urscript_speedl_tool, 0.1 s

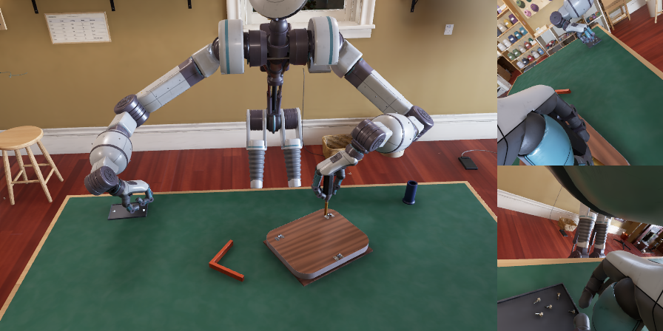R -450 1006 1297, 5 100 8, 72 -9 69, 1, tips 24 42 133, 27 74 135, 9 54 92. L 260 881 1210, 0 100 -1, 98 1 19, 21, tips 24 -38 153, 34 -78 154, 8 -80 154. Base. Camera 1795, -1 53 85, 100 3 0

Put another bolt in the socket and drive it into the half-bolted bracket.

speedl(in_tool([0.000, 0.000, 0.000, 0.00, 0.00, 0.00]), a=5) # right
rq_move(251) # right
set_thumb([0.000, 0.000, 0.000]) # right
set_index([0.000, 0.000, 0.000]) # right
set_middle([0.000, 0.000, 0.000]) # right
speedl(in_tool([0.001, 0.001, 0.005, 0.00, 0.00, 0.00]), a=5) # left
rq_move(242) # left
set_thumb([0.000, 0.000, 0.000]) # left
set_index([0.000, 0.000, 0.000]) # left
set_middle([0.000, 0.000, 0.000]) # left
set_base([0.000, 0.000, 0.00])
